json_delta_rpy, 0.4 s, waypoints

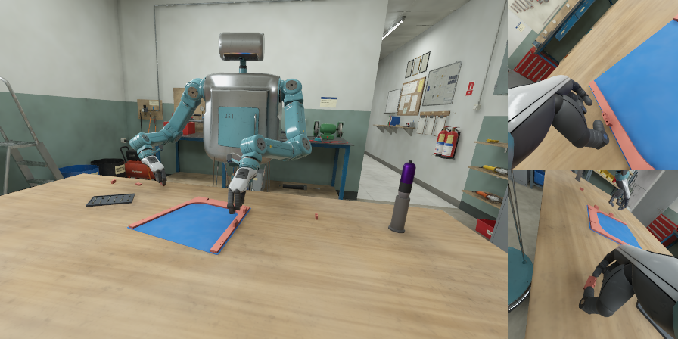R 310 -305 16, -13 14 -98, 63 78 3, 14, tips 17 27 107, 17 66 108, 6 45 63. L 585 117 53, 1 -2 -100, -100 7 -2, 21, tips 17 -21 106, 17 -72 108, 6 -44 74. Base. Camera 1230 280 353, -96 -17 -24, -18 98 4

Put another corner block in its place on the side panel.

{"right": {"position": {"x": 1.2, "y": -1.4, "z": 0.1}, "rotation": {"roll": -11.3, "pitch": -13.5, "yaw": 1.8}, "grip": 0.00, "thumb": {"thumb_x": -0.2, "thumb_y": 13.9, "thumb_z": -7.0}, "index": {"index_x": 2.6, "index_y": -15.1, "index_z": -7.3}, "middle": {"middle_x": 0.0, "middle_y": 0.1, "middle_z": 0.0}}, "left": {"position": {"x": 0.0, "y": -0.1, "z": 0.1}, "thumb": {"thumb_x": 0.4, "thumb_y": -0.1, "thumb_z": 0.1}, "index": {"index_x": -0.1, "index_y": -0.1, "index_z": 0.0}, "middle": {"middle_x": 0.0, "middle_y": 0.0, "middle_z": 0.1}}, "base": {"forward": 0.0, "left": -0.1, "turn_left": 0.0}}
